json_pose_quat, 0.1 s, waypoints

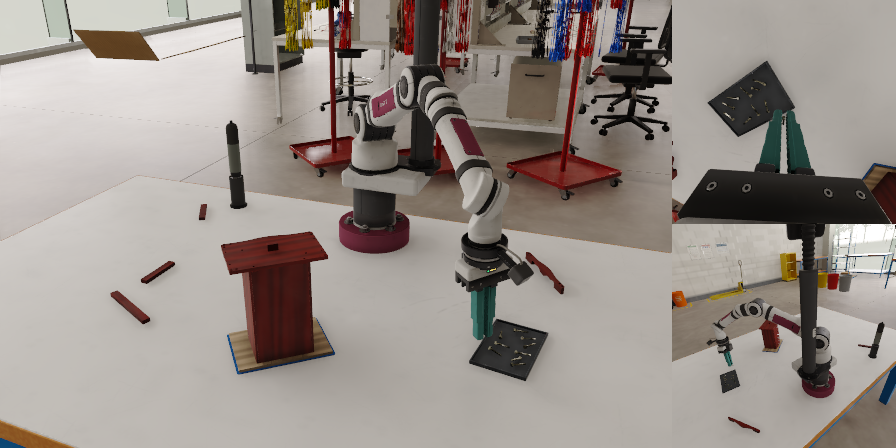R 398 335 68, -8 4 -100, 71 -70 -9, 6. Camera 1274 463 649, -83 -37 -41, -40 92 -2
{"arm": {"position": [0.398, 0.335, 0.068], "rotation": [0.036, -0.921, -0.387, 0.029], "gripper": 0.006}}

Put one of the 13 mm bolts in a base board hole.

{"arm": {"position": [0.400, 0.323, 0.079], "rotation": [0.053, -0.917, -0.394, 0.026], "gripper": 0.000}}
